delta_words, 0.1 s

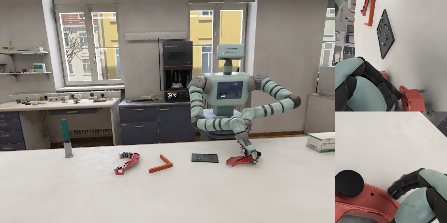R 428 495 976, 12 98 15, 25 12 -96, 58, tips 13 4 105, 18 74 106, 3 75 106. L 428 461 1087, 16 87 -47, 95 0 32, 0, tips 17 -37 68, 14 -41 104, 5 -37 63. Base. Camera 515, -1 22 98, 100 3 0

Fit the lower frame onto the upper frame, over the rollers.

R right 0 close 1t500501500i500500500m500499500 L right 1 down 3 tipaway 0t500499501i500501500m500501500 B500500500
